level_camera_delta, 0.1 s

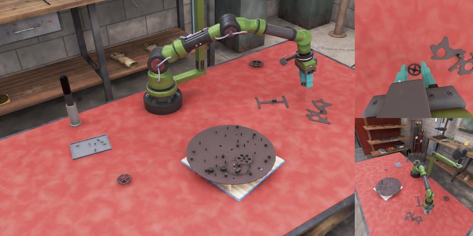R 507 858 1389, 21 98 5, 21 0 -98, 36. Camera 917, -4 59 81, 100 6 0

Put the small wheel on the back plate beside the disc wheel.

R473473467500513500464
